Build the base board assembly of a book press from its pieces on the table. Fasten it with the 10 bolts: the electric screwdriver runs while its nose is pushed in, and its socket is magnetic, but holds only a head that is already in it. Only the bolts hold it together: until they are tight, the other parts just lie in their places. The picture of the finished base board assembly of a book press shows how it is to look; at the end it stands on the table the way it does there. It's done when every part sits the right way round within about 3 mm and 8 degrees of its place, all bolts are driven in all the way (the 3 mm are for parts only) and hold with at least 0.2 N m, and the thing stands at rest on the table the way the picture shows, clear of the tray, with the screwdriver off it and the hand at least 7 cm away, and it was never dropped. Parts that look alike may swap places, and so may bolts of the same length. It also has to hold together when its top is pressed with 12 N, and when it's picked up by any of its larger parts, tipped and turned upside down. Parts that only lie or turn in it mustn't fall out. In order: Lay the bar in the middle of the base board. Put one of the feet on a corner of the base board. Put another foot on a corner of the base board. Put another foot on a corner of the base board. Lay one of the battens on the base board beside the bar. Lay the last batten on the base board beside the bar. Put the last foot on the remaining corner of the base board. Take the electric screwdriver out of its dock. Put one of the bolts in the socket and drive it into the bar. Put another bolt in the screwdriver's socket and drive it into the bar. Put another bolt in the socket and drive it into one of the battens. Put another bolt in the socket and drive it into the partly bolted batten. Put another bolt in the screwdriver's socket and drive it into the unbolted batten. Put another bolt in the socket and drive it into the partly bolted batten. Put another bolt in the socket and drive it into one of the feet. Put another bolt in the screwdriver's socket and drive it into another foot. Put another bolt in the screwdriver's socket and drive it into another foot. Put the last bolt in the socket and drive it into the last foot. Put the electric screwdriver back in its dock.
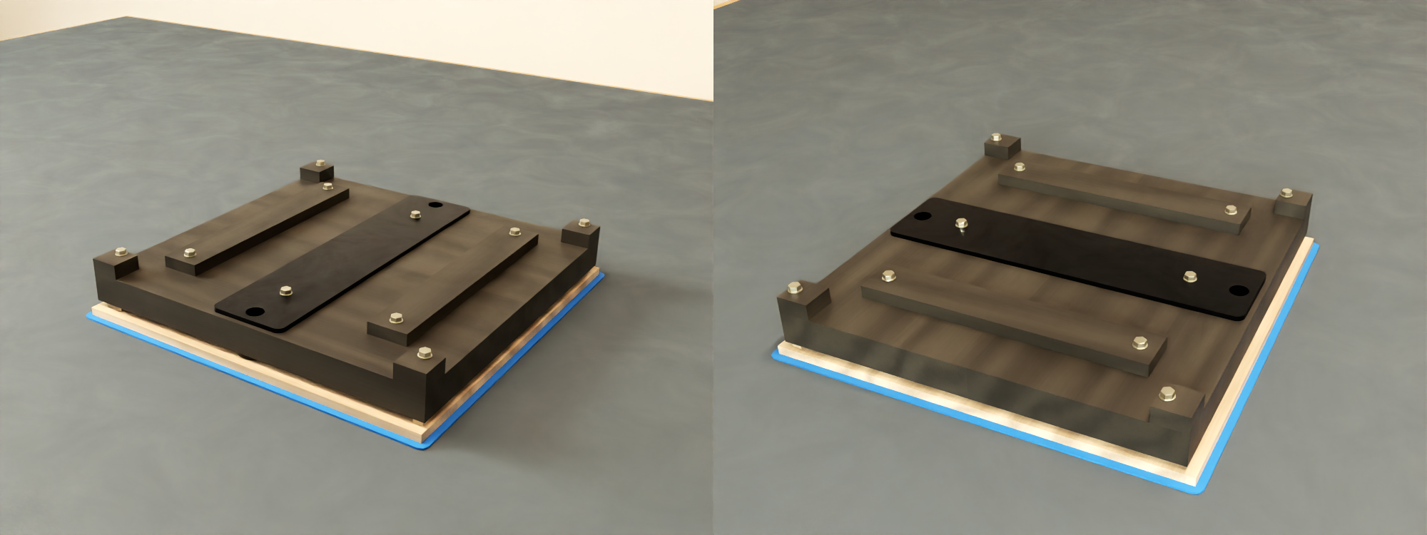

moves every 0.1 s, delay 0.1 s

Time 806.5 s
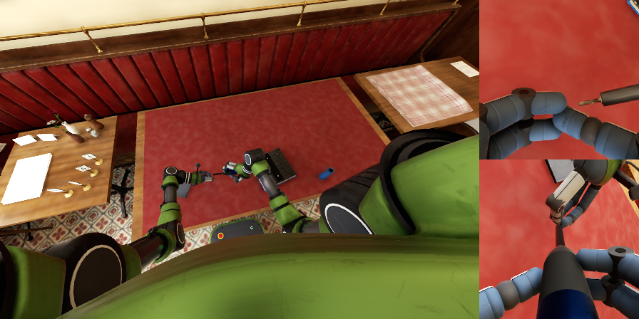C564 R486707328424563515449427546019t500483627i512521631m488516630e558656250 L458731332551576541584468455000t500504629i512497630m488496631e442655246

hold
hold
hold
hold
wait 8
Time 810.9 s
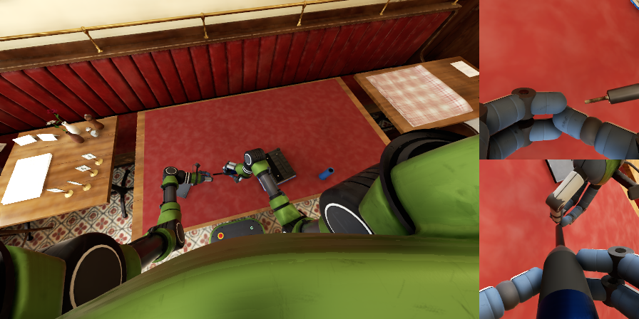C564 R486707328424563515449428546019t500483627i512521631m488516630e558656250 L457732332550576541584469455000t500504629i512496630m488496631e442655246

R554491508501492486500 L460502473487498516500i500495500m500495500
R563492510501490483500 L453502470485499519500t500503500
R567492512501490482500 L450503467484498520500
R569493512502490481500 L448503466483498521500
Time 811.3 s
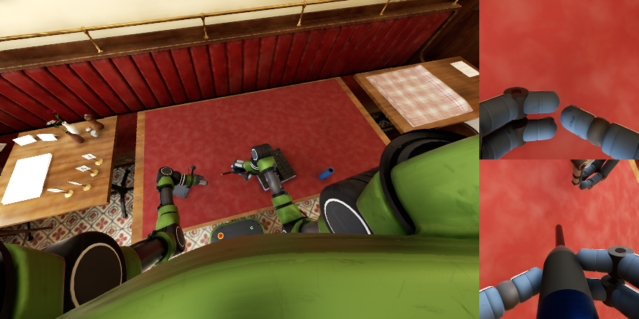C564 R501705330431571510437434541019t500483627i512521631m488516630e557656250 L446733325538587532588476460002t500510630i512491631m488491630e442655242

R569493513503490481500 L448504466483498521500
R569493512504490481500 L449504466483498521500
R569493512503490481500 L451504467483499520500
R569493511502490480500m500490493 L457503471485499518500
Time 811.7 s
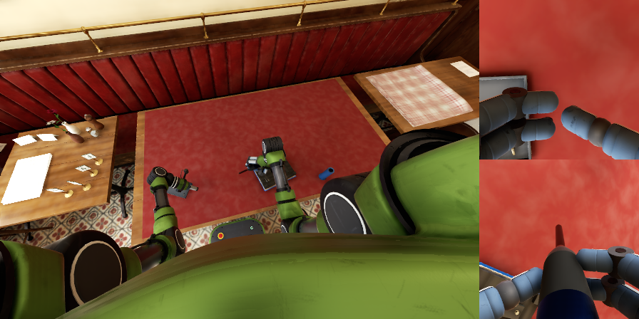C564 R522703334445583506422446531019t500483627i512520631m488516630e556656252 L430734314518597516593488465003t500510630i512491630m488490630e443656239

R569494511500490480500 L466503477488499515500
R568494511499490479500 L477501485492499510500
R568494511499489480500
R569495512499489480500 L495500496
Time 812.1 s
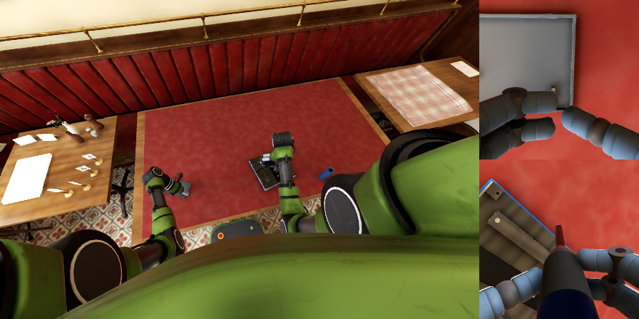C564 R543702339462592503410462522019t500483627i512520631m488516630e555656256 L418736306502600502594499467003t500510630i512491630m488490630e442656239

R569496512500489480500
R569497512501490480500
R566498511501490480500
R555503508501491483500
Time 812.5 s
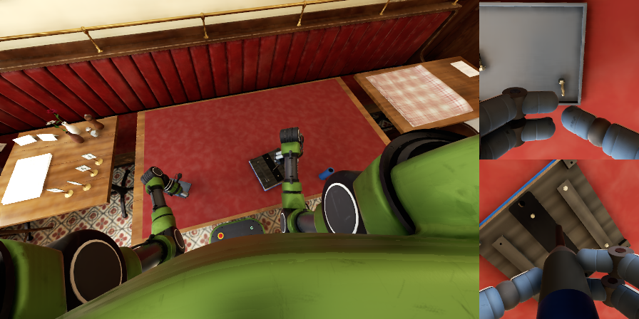C564 R564701343481598499402481511019t500483627i512521631m488516630e555656260 L417736305500600500594500467003t500510630i512491630m488490630e442656239

R541507506501493487500
R525508503501495491500
hold
hold
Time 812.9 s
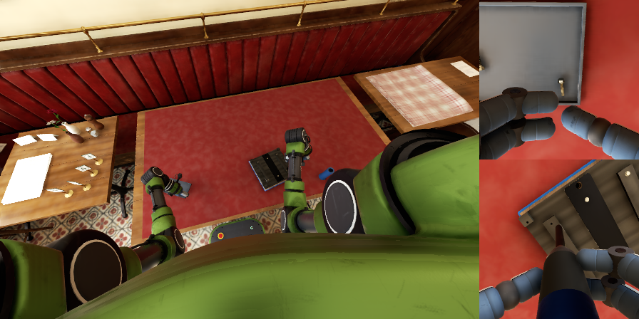C564 R579703346496600499400496502019t500483627i512521631m488516630e556656261 L417736305500600500594500467003t500510630i512491630m488490630e442656239

hold
hold
hold
hold
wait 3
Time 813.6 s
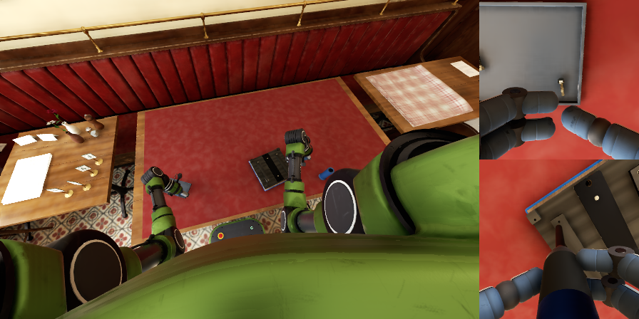C564 R580703346498600500400498501019t500483627i512521631m488516630e556656261 L417736305500600500594500467003t500510630i512491630m488490630e442656239

hold
hold
hold
hold
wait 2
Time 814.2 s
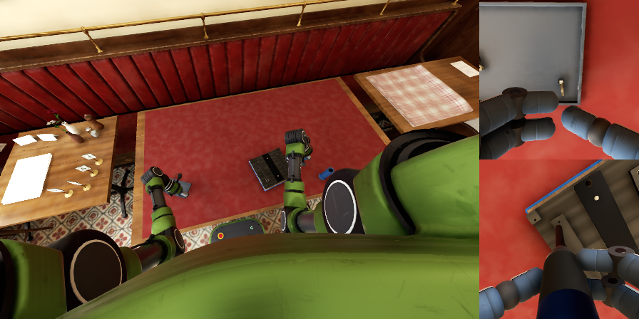C564 R580703346498600500400498501019t500483627i512521631m488516630e556656261 L417736305500600500594500467003t500510630i512491630m488490630e442656239

hold
hold
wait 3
R500499498t500514492m500491495
R499499496
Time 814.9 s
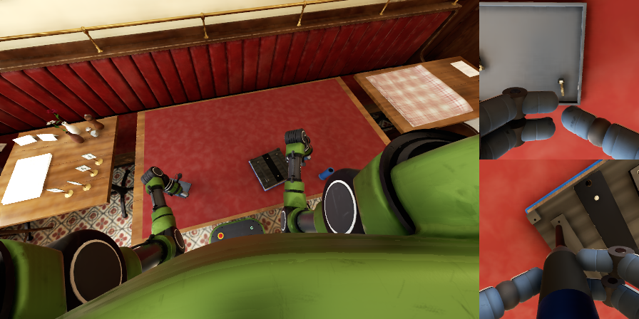C564 R580703346498600500400498501019t500483627i512521631m488516630e556656261 L417736305500600500594500467003t500510630i512491630m488490630e442656239

hold
R498501496
R499502497
R499503498
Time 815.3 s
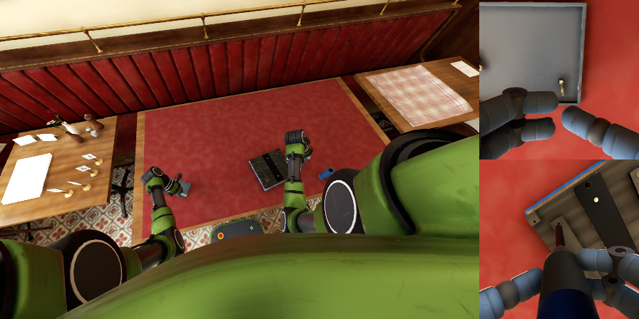C564 R580704345498600500400498501019t500483627i512521631m488516630e556656260 L417736305500600500594500467003t500510630i512491630m488490630e442656239

R500503499
R500503499
R500503499
hold
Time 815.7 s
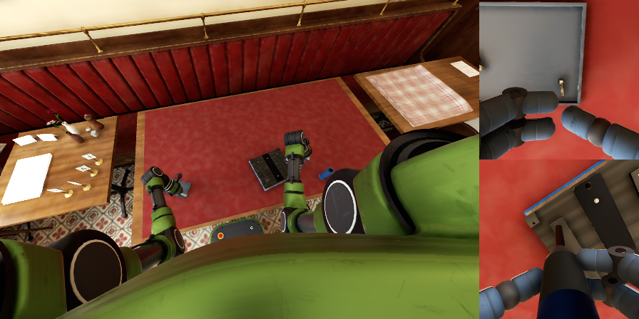C564 R580705345498600500400498501019t500483627i512521631m488516630e556656259 L417736305500600500594500467003t500510630i512491630m488490630e442656239

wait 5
Ri500486493
hold
hold
R500501499
R500504499
R500507499
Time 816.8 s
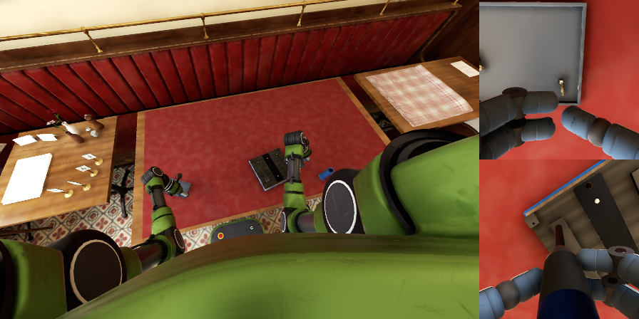C564 R580706345498600500400498501019t500483627i512521631m488516630e556656259 L417736305500600500594500467003t500510630i512491630m488490630e442656239

R500508499t500512493m500492495
R500508499t500510495i500489495m500494496
R500509499t500508496i500490496m500495497
R500509499t500507497i500491496m500496498
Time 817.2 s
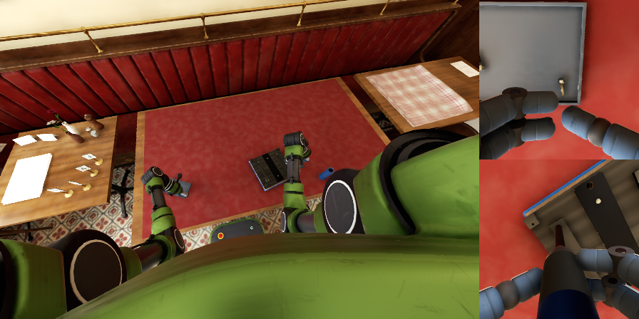C564 R580708345498600500400498501019t500483627i512521631m488516630e556656260 L417736305500600500594500467003t500510630i512491630m488490630e442656239

R500508499
R500508498i500491497m500496498
R501509498
R501510498
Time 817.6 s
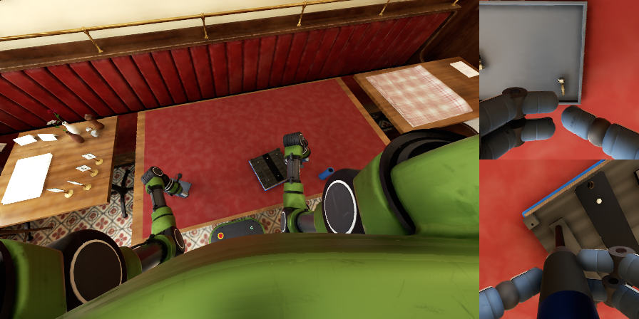C564 R580709346499600500400499501019t500483627i512521630m488516629e556656260 L417736305500600500594500467003t500510630i512491630m488490630e442656240

hold
R500510498i500490496m500495498
Rt500508496
R500510498
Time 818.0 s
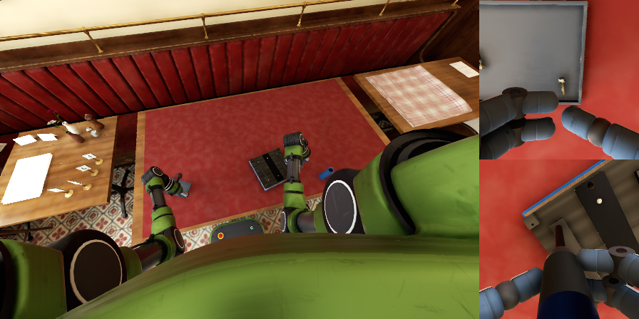C564 R580709346498600500400498501019t500483627i512521630m488516629e556656261 L417736305500600500594500467003t500510630i512491630m488490630e442656240

hold
R500510498t500509496i500489496m500494498
hold
R501511498
